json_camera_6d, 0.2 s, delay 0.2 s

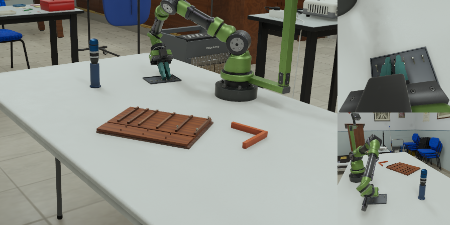R -11 -161 2189, 24 89 -39, -93 10 -35, 12. Camera 598, 2 -94 -33
{"arm": {"position": [-0.011, -0.161, 2.189], "rotation": [0.274, -0.444, -0.853, -0.931, 0.101, -0.352], "gripper": 0.012}}

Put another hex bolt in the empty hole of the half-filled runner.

{"arm": {"position": [-0.012, -0.165, 2.186], "rotation": [0.281, -0.437, -0.854, -0.927, 0.105, -0.359], "gripper": 0.000}}
